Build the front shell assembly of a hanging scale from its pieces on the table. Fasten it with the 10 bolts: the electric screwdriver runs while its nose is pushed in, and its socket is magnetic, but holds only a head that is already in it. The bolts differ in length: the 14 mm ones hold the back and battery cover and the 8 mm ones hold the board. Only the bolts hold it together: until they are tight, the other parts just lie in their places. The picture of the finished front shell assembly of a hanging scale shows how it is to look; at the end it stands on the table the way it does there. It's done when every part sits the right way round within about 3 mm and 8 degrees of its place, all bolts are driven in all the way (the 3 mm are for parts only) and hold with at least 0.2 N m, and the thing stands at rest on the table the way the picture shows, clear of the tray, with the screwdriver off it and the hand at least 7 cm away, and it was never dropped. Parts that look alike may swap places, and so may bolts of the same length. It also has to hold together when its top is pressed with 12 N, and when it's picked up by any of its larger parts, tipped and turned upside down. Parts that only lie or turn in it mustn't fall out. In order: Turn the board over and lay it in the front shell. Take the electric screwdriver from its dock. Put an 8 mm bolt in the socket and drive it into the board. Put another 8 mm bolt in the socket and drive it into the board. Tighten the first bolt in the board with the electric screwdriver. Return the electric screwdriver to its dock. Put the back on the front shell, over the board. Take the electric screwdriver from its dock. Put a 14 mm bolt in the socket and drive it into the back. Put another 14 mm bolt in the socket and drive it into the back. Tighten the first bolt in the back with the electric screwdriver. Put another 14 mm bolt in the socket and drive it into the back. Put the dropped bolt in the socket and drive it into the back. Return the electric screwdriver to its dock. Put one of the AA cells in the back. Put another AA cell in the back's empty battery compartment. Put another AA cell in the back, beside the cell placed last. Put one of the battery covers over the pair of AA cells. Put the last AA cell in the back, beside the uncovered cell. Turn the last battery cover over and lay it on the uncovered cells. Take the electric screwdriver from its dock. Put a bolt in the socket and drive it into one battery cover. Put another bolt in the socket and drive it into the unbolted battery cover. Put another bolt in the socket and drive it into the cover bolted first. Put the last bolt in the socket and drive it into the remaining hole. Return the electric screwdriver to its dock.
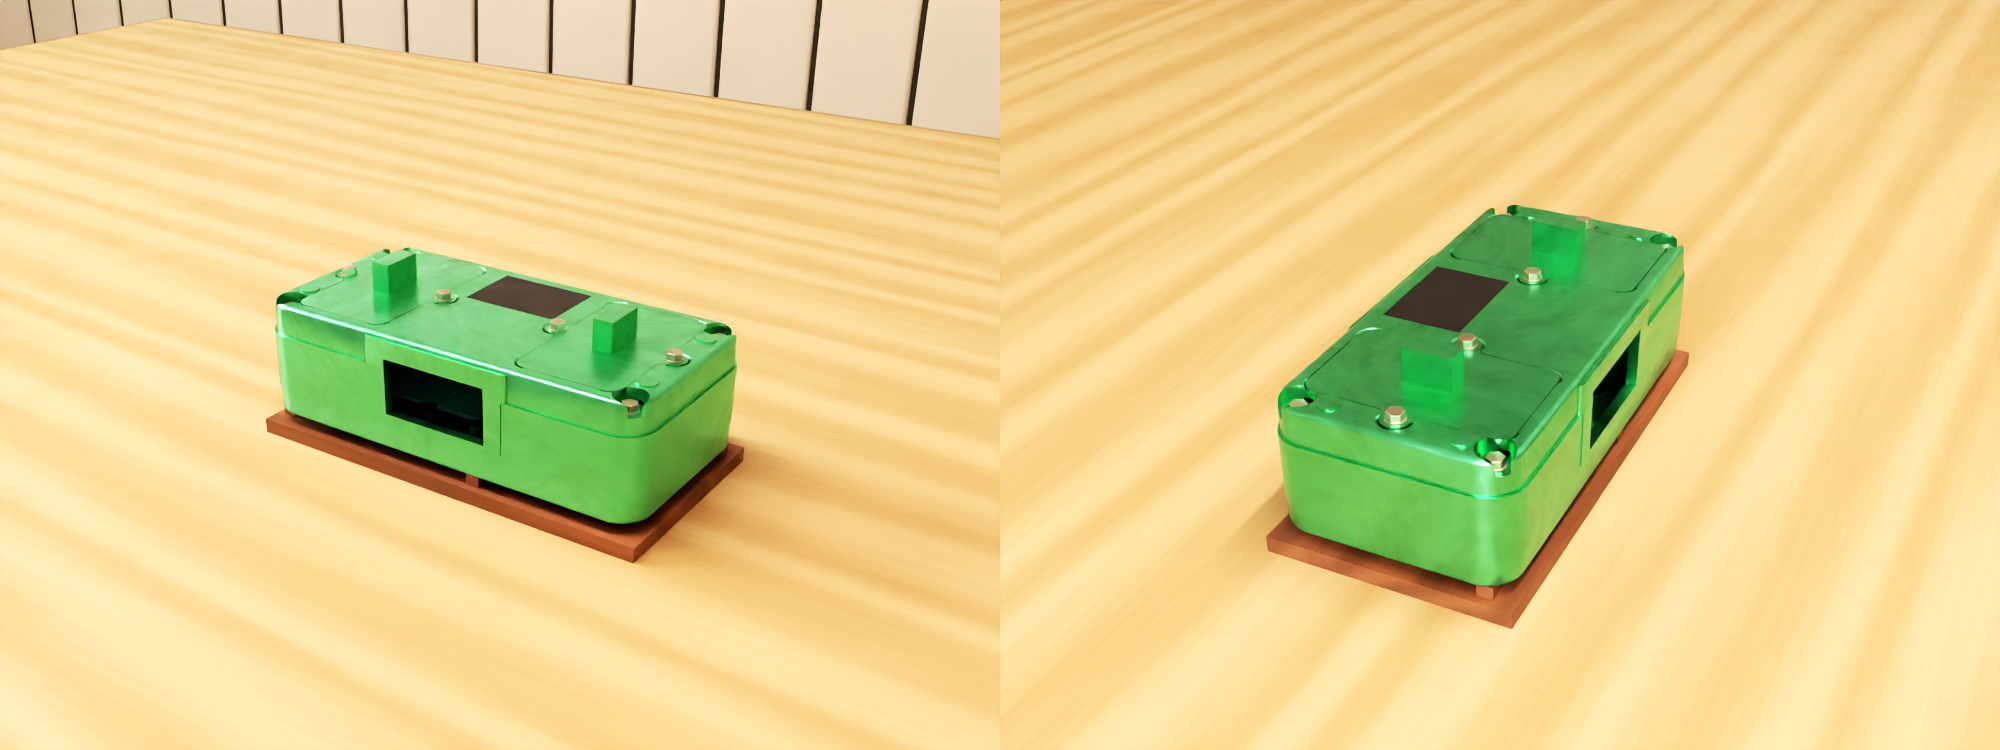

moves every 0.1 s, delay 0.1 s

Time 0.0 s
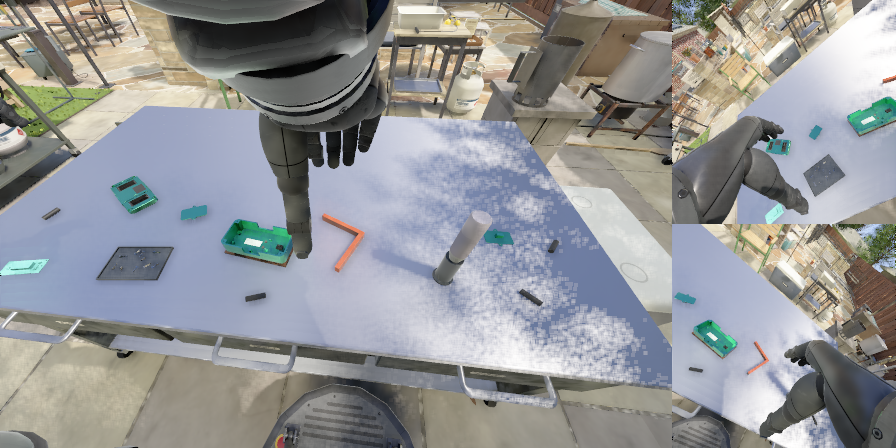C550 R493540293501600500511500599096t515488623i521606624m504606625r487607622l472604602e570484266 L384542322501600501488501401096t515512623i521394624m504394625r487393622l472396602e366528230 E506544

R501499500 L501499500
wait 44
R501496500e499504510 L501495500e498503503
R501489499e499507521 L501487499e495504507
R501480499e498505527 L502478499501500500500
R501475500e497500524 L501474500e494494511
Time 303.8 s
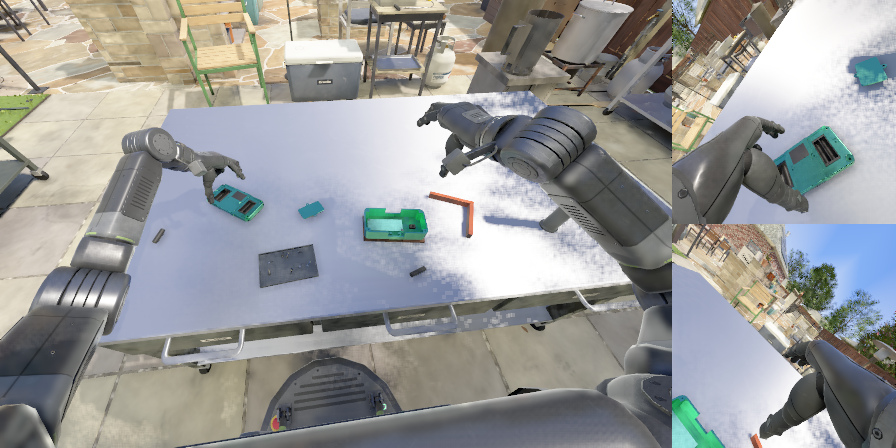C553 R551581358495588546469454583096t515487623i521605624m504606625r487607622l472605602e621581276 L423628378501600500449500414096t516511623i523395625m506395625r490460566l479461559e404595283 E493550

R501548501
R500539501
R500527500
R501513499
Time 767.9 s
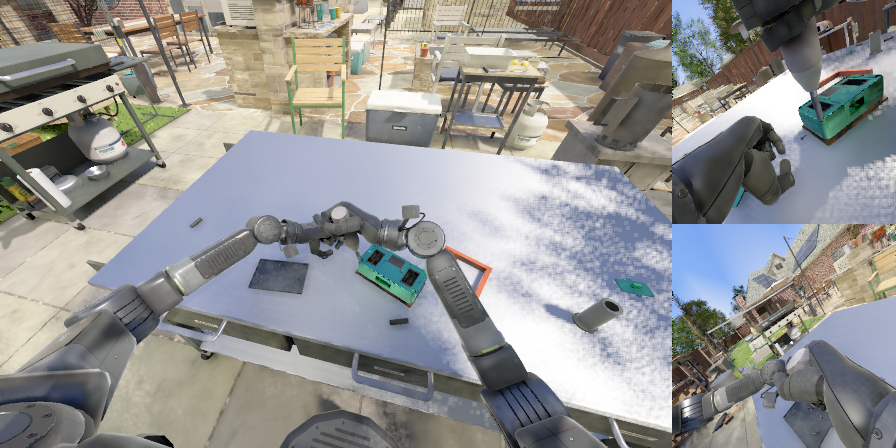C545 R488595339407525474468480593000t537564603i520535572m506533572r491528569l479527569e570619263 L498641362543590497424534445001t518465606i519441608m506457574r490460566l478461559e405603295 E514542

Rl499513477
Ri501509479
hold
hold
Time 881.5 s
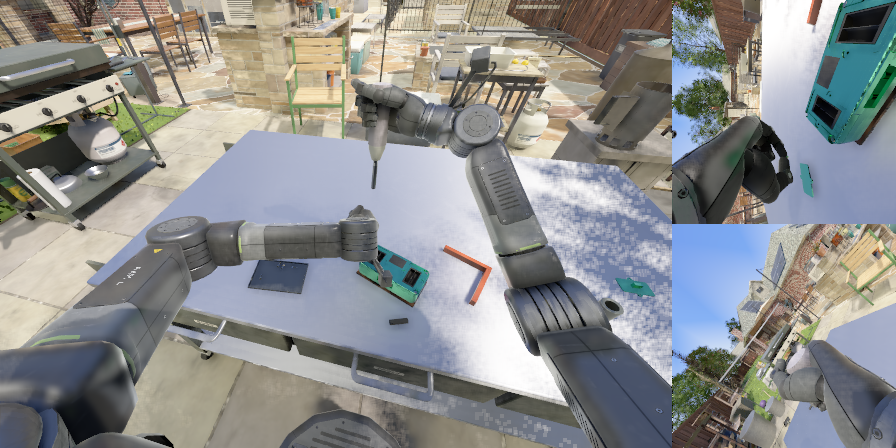C545 R502540368402493484484497599000t536565602i519535572m506533572r491528569l479528568e573587288 L508623361455575548427499432000t517461606i519447608m507457571r490460564l479461558e433583319 E514542

R455509503e487490507 L494487495514504516500
R471518496e499500500 L494487496514503516500
R491529488 L495489496513503515500
R506532482e515524485 L496489496512503513500
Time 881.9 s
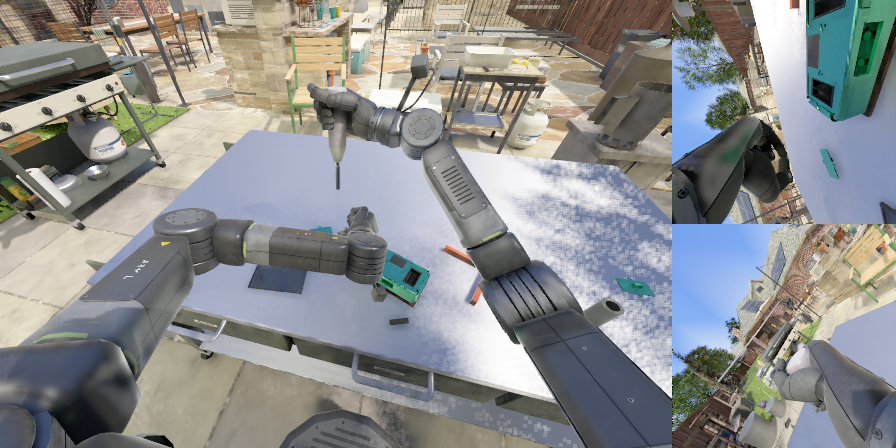C545 R485542371402493484484497599000t536565602i519535572m506533572r491528569l479528568e567585291 L506618360445555562424497435000t517461606i519447608m507457571r490460564l479461558e436580320 E514542

R512532481 L497492496509503511500
R510525483 L498493497507502508500
R505520489 L498495498505501506500
R502513494
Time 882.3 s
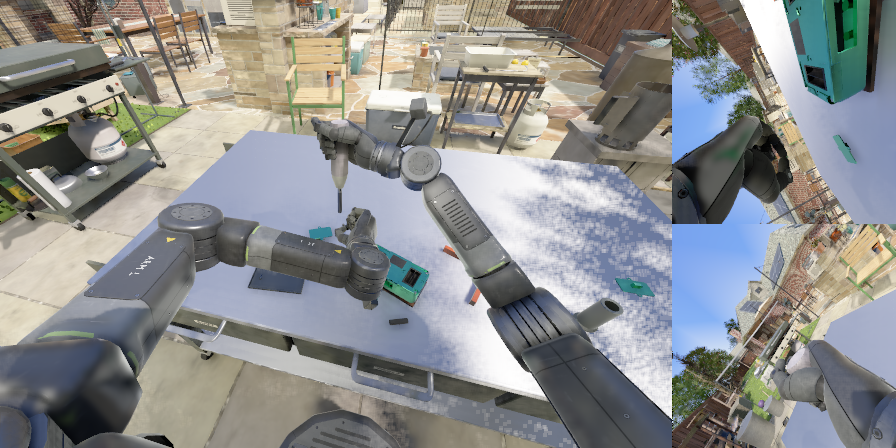C545 R486555365401493485485497599000t536565602i519535572m506533572r491528569l479528568e572595285 L503614360440535572422493438000t517461606i519447608m507457571r490460564l479461558e437578321 E514542

hold
L500498499
R500498499
hold
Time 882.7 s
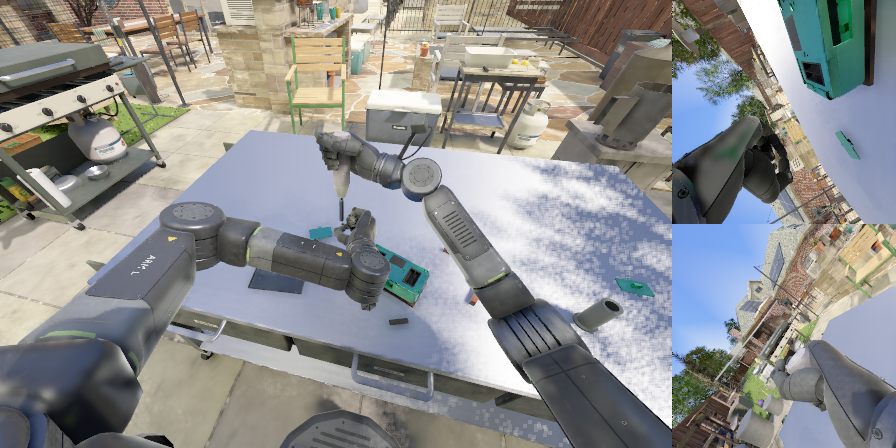C545 R487560363401493485485497599000t536565602i519535572m506533572r491528569l479528568e572597283 L503613360439531573422492438000t517461606i519447608m507457571r490460564l479461558e438578321 E514542

hold
hold
hold
Le497517494
Le494533487
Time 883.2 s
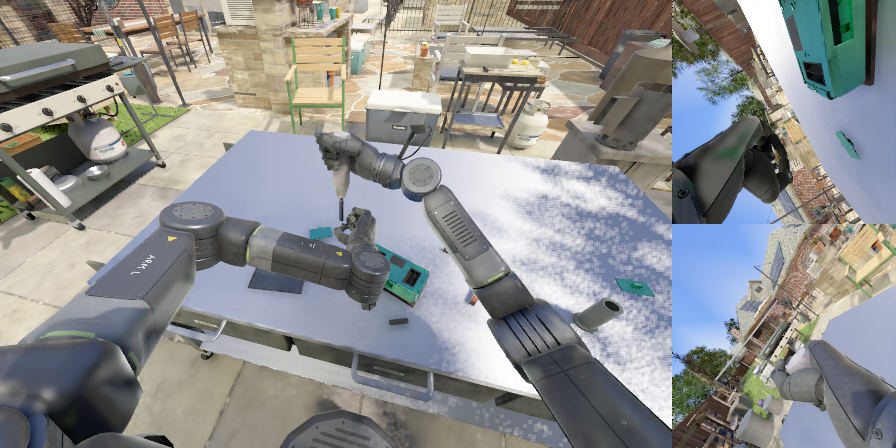C545 R487560363401493485485497599000t536565602i519535572m506533572r491528569l479528568e572598283 L503613360439531573422492438000t517461606i519447608m507457571r490460564l479461558e438578321 E514542

Rr498512484 L500500498e494540482
L500499499e497539480
Le499538479
Le501538477
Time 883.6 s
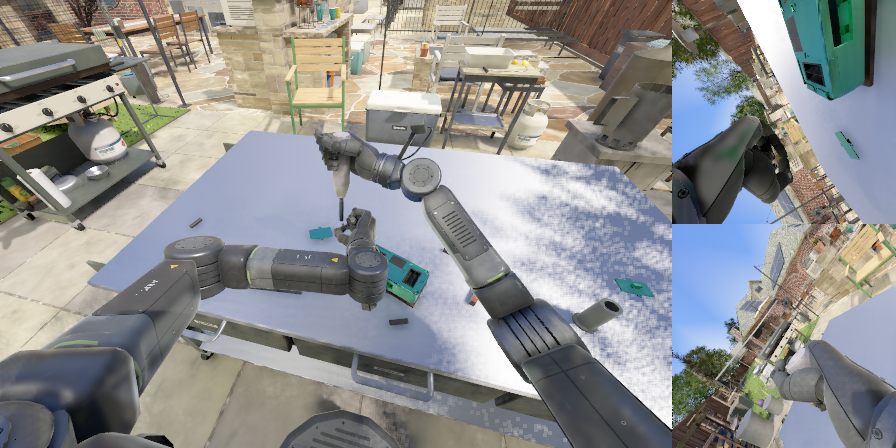C545 R487560363401493485485497599000t536565602i519535572m506533572r491528569l479528568e572598283 L503613360439531573422492438000t517461606i519447608m507457571r490460564l479461558e436592315 E514542

Le504537475
Ri502509481 Le507536472
Le509534470
Rl498513478 Le511531470
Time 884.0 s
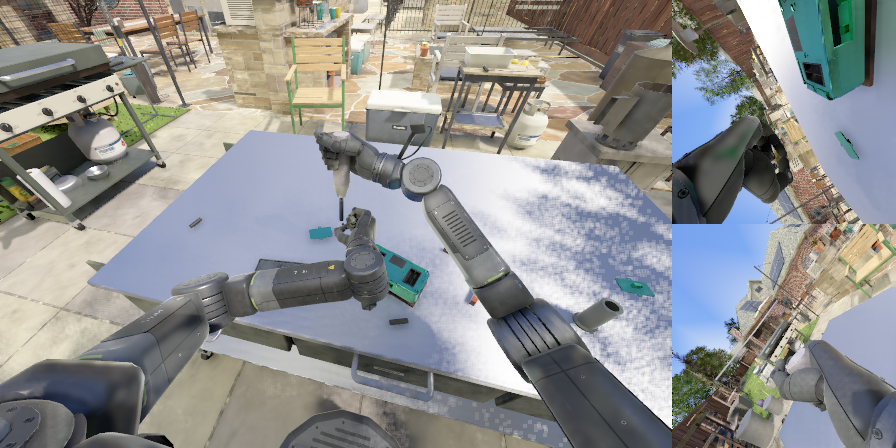C545 R487560363401493485485497599000t536565602i520535572m506533572r491528569l479528568e572598283 L503613360439531573422492438000t517461606i519447607m507457571r490460564l479461558e437607305 E514542

L500499499501500501500e508520480
hold
L500498499
hold
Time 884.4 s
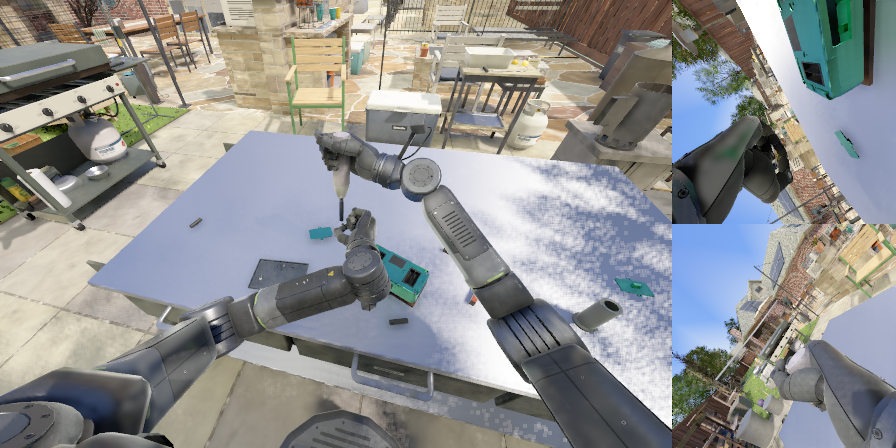C545 R487560363401493485485497599000t536565602i520535572m506533572r491528569l479527568e572598283 L503613360439530573422492438000t517461606i519447607m507457571r490460564l479461558e440616297 E514542

Rr499512483
hold
hold
Rl499513478
hold
L500499499
Rr498512483
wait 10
Rl498513478
hold
hold
hold
hold
Rr499512483l499513478
hold
hold
hold
hold
hold
hold
hold
hold
Rl498513478
hold
R500498499501501499500r498512483
R500498500501503498500 L500498499500499500500
R500499501500505498500 L499497500500497500500
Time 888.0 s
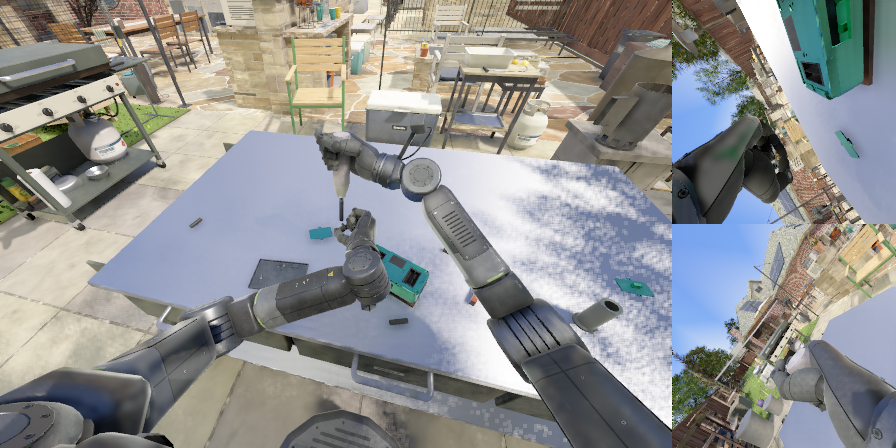C545 R487560363401493485485497599000t536565602i520535572m506533572r491528569l479527568e572598283 L503613360439530573422492438000t517461606i519447607m507457571r490460564l479461558e440616297 E514542

R501499501500506498500e509496500 L499497500500496500500
R501499501500505499500 L499498499500497501500
R500498501501504499500l499513478 L500498499500498501500
hold
